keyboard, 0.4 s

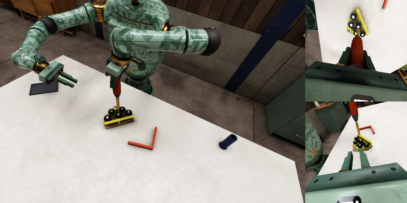R -318 513 514, 90 42 -13, -16 2 -99, 22. L -102 430 460, -21 98 6, -33 -1 -94, 36. Base. Camera 711, 11 75 65, 99 -14 0

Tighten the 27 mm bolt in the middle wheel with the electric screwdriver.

L> a9 f28 w1 i1 q2 x9
